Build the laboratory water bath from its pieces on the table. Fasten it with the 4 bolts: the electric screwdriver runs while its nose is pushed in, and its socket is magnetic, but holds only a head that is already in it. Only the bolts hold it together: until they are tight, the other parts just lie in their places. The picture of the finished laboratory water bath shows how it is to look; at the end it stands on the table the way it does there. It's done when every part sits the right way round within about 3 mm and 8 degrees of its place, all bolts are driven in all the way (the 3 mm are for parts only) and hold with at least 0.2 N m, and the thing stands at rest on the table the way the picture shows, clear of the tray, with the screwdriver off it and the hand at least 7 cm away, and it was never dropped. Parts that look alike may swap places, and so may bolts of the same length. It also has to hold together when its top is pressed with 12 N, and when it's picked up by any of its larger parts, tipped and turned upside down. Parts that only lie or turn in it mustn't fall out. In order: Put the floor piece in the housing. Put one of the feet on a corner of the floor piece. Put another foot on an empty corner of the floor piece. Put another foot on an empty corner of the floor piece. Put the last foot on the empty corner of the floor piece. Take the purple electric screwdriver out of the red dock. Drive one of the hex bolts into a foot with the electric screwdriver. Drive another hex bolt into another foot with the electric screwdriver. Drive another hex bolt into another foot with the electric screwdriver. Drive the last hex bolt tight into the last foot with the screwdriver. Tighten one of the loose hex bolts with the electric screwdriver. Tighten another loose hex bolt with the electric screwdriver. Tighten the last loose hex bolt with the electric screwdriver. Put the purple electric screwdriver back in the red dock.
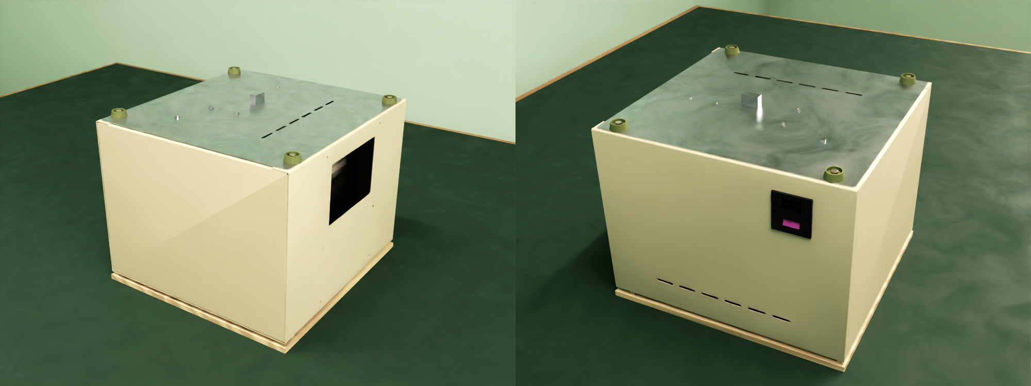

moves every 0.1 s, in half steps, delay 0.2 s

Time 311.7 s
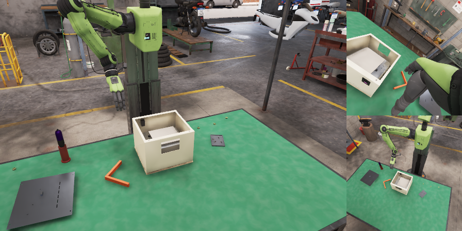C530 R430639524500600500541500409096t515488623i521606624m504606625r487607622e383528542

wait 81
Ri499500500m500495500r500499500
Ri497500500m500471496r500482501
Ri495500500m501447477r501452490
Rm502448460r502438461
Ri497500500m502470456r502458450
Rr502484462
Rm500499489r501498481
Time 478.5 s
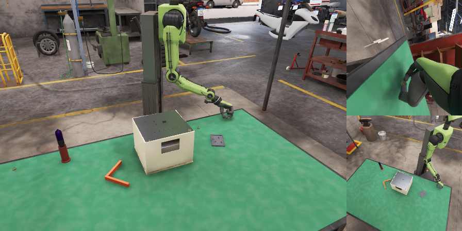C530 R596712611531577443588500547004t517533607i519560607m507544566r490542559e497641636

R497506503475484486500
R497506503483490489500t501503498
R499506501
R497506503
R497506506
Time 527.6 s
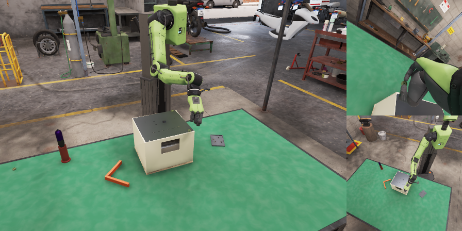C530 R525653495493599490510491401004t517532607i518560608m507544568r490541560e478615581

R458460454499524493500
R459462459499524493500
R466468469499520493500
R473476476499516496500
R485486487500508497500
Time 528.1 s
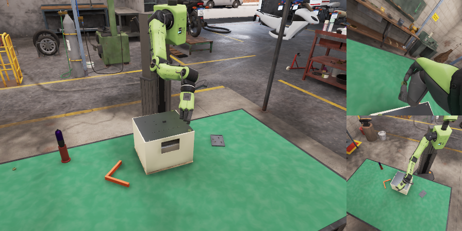C530 R513641480498600491483491402004t517532607i518560608m507544568r490541560e479604572

hold
hold
hold
hold
R499500501 B500500497
R484500498499504501500 B500500485
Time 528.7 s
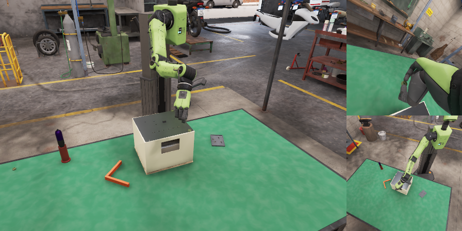C530 R511638478500600491477491403004t517532607i518560608m507544568r490541560e479602571

R455502491499510504500 B500500466
R425502487499516504500 B500500451
R418502488499516504500 B500500445
R443502494500510503500 B500500449
R487500501 B500500460
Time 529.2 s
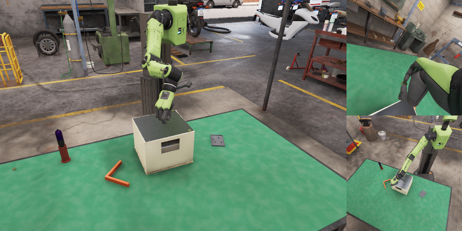C530 R476639476495599490459489409004t517532607i518560608m507544568r490541560e458601573

R537496503499494499500 B500500478
R572496502500486497500
R582496501501484496500
R562498500501488496500
R533498499500492497500
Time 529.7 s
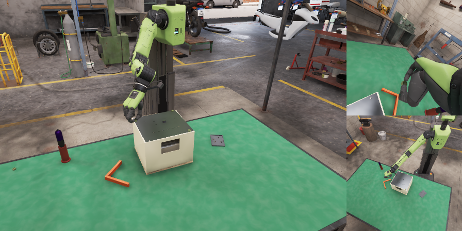C530 R460639478496600491454490412004t517532607i518559608m507544568r490541560e453602575

R511498500
hold
hold
hold
hold
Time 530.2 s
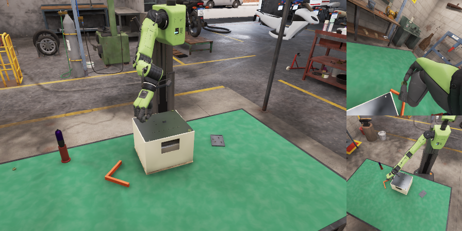C530 R467638478498600491458491410004t517532607i518559608m507544568r490541560e455602575

R500500500
hold
R500510500
R501526501e500526500
R501542501e499548499
R500550500e499558499
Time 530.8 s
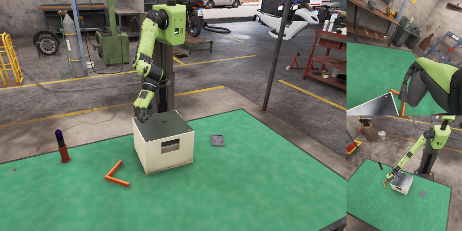C530 R467639477498600491458491410004t517532607i518559608m507544568r490541560e455602575

R499548499e500556497
R500544500t501501499e500552497
R500530500e500542497
R500512500
hold
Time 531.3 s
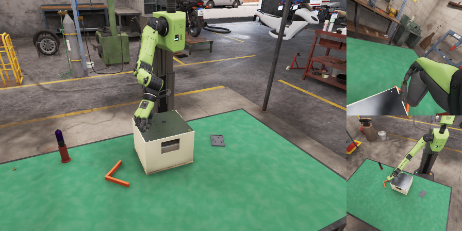C530 R467652478498600491458491410004t518532607i518559608m507544568r490541560e455615575

hold
hold
hold
hold
Rt499501499
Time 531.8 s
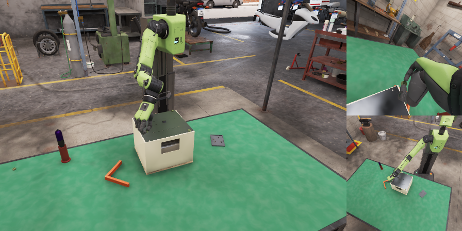C530 R467654478498600491458491410004t519532607i518559608m507544568r490541560e455617575

hold
hold
hold
hold
hold
hold
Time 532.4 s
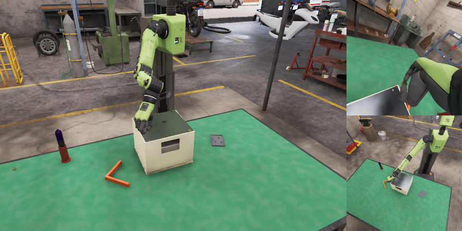C530 R467654478498600491458491410004t518532607i518559608m507544568r490541560e455617575

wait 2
R501500501501502499500
R503498500507506496500
R504502501509510494500
R504520507509508497500
R501536513508502500500
R500534511506500500500
R500526508503500500500
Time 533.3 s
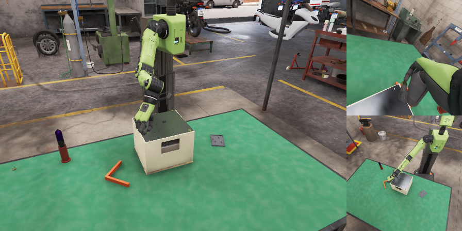C530 R468656478500600497453497412004t518532607i518559608m507544568r490541560e458616573

R500514506503500500500
hold
hold
R500498500
hold
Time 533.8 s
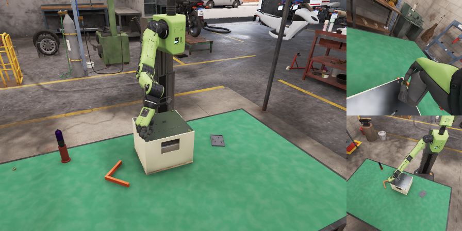C530 R468661480500600500453500412004t518532607i518559608m507544568r490541560e458617574

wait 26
R501500499
R506504492500494500500
R513508485500488500500
R511512486500490500500
R507512493500494500500
R503510497
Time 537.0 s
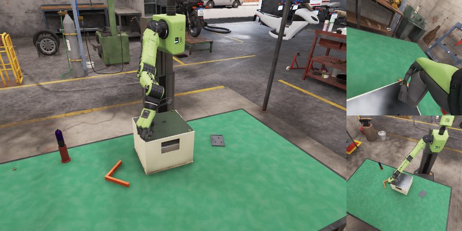C530 R469663478500600501458501409004t518532607i518559608m507544568r490541560e460615573

R500508500
R500506500497500500500
hold
R501500501500500500500
hold
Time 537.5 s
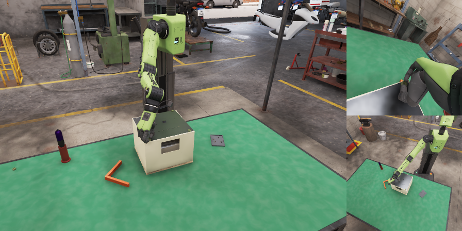C530 R470665477500600499460500409004t518532607i518559608m507544568r490541560e461615573

hold
Rt500501500i500498499
Rt500501500i500499500
Rt500499500i500501500
Rt500497500i500503500
Rt500495500i500505500
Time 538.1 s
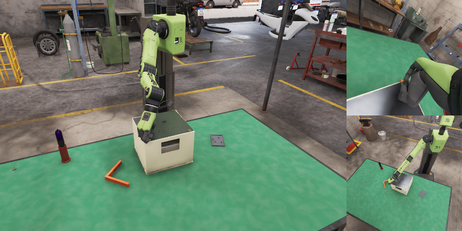C530 R470665478500600500460500409004t518532607i518559608m507544568r490541560e461615573

Rt499493500i499508500m500500501r500500501
Rt499495500i499507500m500500503r500499503
Rm500500504r500499504
Rm500500504r500499504
hold
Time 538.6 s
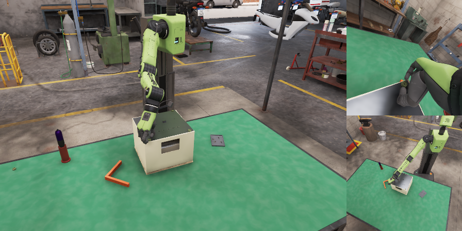C530 R470665478500600500460500409016t517525607i518567608m507544569r490541562e461615573

Rm499500502
hold
Rm500500501
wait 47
R500498500
R500480500500502500500
R500462500500504500500
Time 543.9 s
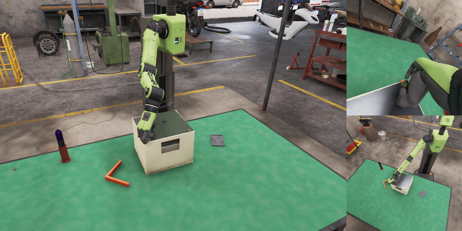C530 R470665478500600500460500409017t517524607i517569608m506543574r490540566e461615573

R500470500
R500488500
hold
hold
hold
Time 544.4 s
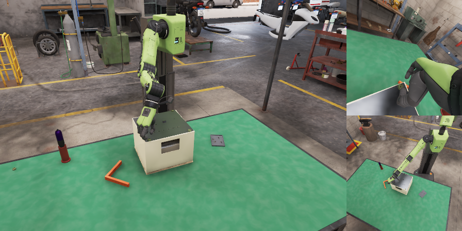C530 R470659477500600500458500409017t517524607i517569608m506543574r490540566e461614572

R500496500
R500488500e500490500
R500474500e500474500
R501458501e500460500
R500448503e499448501
R500442503e500440500
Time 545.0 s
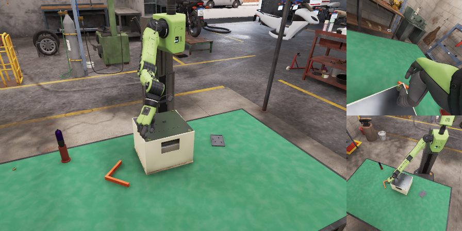C530 R470655477500600500458500409017t517524607i517569608m506543574r490540566e461609572

R500436500e500432500
R500436500e500426503
R499440501e499424504
R500446503e500426506
R500456503e499432507
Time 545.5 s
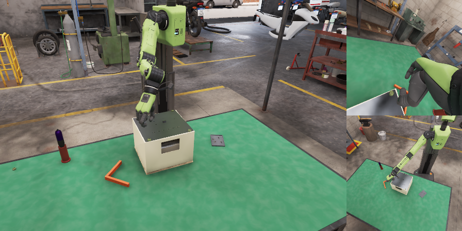C530 R470640477500600500458500409017t517524607i517569608m506543574r490540566e461598571

R500468503e500442508
R500484503e500460508
hold
hold
hold
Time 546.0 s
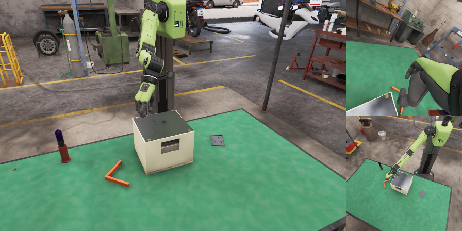C530 R470630477500600500458500409017t517524607i517569608m506543574r490540566e461585572

hold
hold
hold
hold
R504498501 B500500504
R516500502500498500500 B500500511
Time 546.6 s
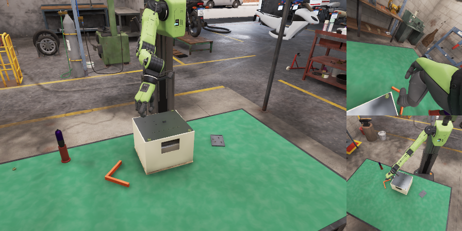C530 R470630477500600500458500409017t517524607i517569608m506543574r490540566e461585572

R531500503500494497500 B500500520
R542498503500492497500 B500500528
R549498505500490497500 B500500535
R545498506500490497500 B500500542
R542498506500492497500 B500500549
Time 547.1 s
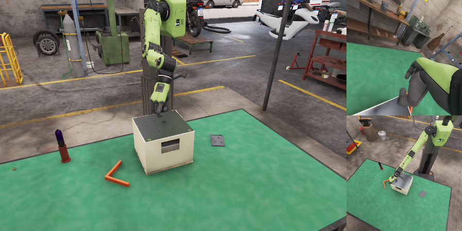C530 R495630478502600500471501404017t517524607i517569608m506543574r490540566e474586571

R541498507501492496500 B500500555
R540498512500492497500 B500500561
R537498512500492497500 B500500566
R532500513501494499500 B500500570
R528498512501494499500 B500500574
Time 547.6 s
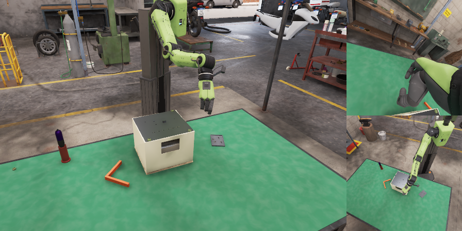C530 R544629487505600502497502400017t517524607i517569608m506543574r490540566e497586572

R524500513501496499500 B500500578
R520498511500496497500 B500500580
R515498510 B500500581
R510498510500498500500 B500500582
R507498507500498500500 B500500583
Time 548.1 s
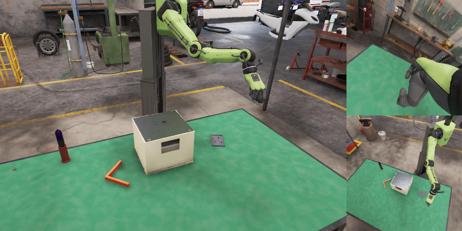C530 R611629521505600505533503406017t517524607i517569608m506543574r490540566e539586585

R506500506 B500500582
R501500501 B500500580
R496498496 B500500578
R492498491500502500500 B500500575
R492500489500504500500 B500500572
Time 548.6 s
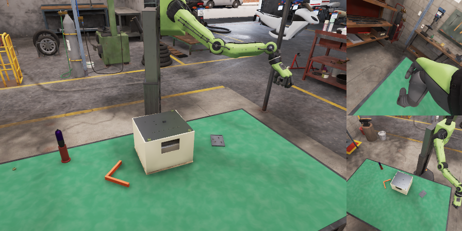C530 R652629563504600506559503419017t517524607i517569608m506543574r490540566e563585602

R490500484499504501500 B500500567
R489500480499504501500 B500500562
R487500473497506500500 B500500555
R488500467497506500500 B500500549
R488500465497506500500 B500500543
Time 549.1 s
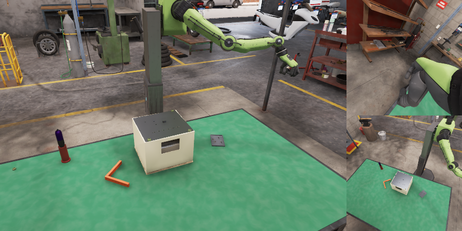C530 R677629605501600506575503434017t517524607i517569608m506543574r490540566e582586623

R488500465497508500500 B500500537
R489500463497508500500 B500500529
R489500460499508501500 B500500521
R489500455496510501500 B500500512
R488500450496510501500
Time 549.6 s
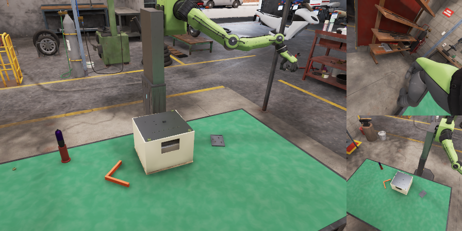C530 R684629623501600503580501440017t517524607i517569608m506543574r490540566e589586634

R489502455497508500500 B497500500
R492500466497506500500 B492500500
R493498482499504501500 B487500500
R493496490 B482500500
B477500500
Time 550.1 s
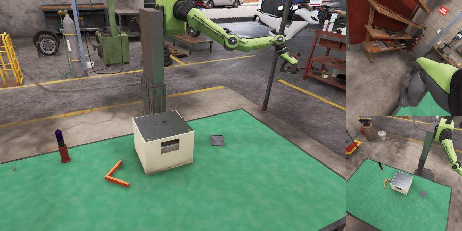C530 R681630614500600500576500435017t517524607i517569608m506543574r490540566e588586631

B471500500
B466500500
B461500500
B457500500
B453500500
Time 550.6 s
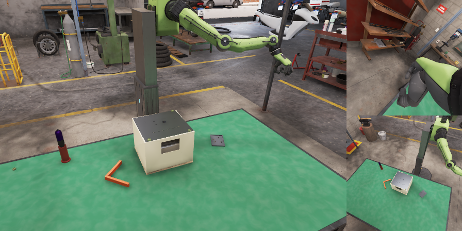C530 R667630607500600500576500435017t517524607i517569608m506543574r490540566e575585625

B449500500
B445500500
B442500500
B439500500
B435500500
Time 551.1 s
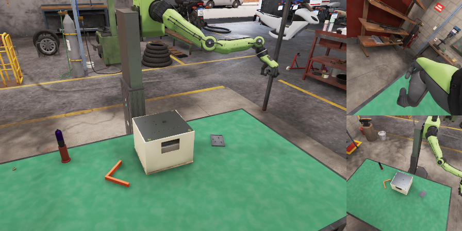C530 R639630594500600500576500435017t517524607i517569608m506543574r490540566e545585611

B433500500
B430500500
B429500500
B428500500
B427500500
